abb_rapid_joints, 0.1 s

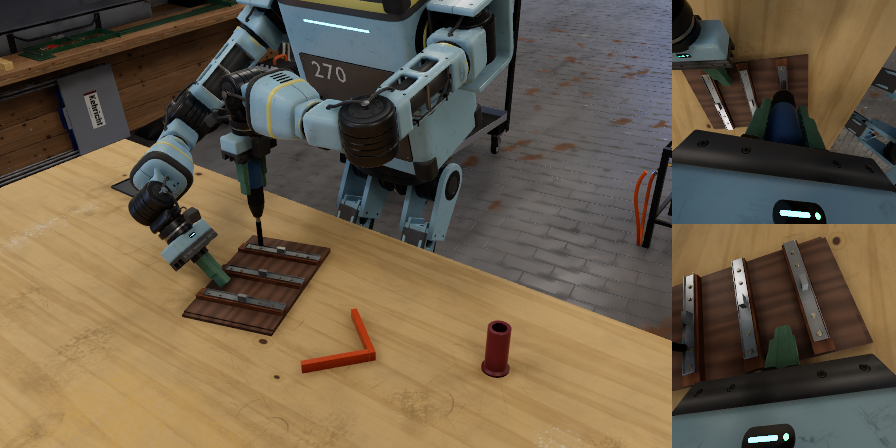R joints 63 19 -60 65 -88 68 -80, 493 -26 25, -18 69 -70, 97 26 1, 0. L joints 93 5 -88 102 76 -94 6, 355 -56 175, -1 0 -100, -100 0 1, 35. Torso joints 472. Base. Camera 1262 930 836, -66 -56 -50, -63 78 -3
T_ROB_R: MoveAbsJ [62.6,18.7,-59.5,64.7,-87.9,68.0,-80.2], vmax, fine, tool0;
T_ROB_R: g_MoveTo 0.0;
T_ROB_L: MoveAbsJ [93.2,5.1,-88.1,102.4,76.3,-93.8,6.3], vmax, fine, tool0;
T_ROB_L: g_MoveTo 35.3;
Set_torso [472.3];
Set_base [0.0,0.0,0.0];

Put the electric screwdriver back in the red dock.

T_ROB_R: MoveAbsJ [62.4,18.6,-59.8,64.3,-88.3,68.0,-80.3], vmax, fine, tool0;
T_ROB_L: MoveAbsJ [93.4,5.1,-87.9,102.4,76.4,-93.9,6.3], vmax, fine, tool0;
T_ROB_L: g_MoveTo 0.4;
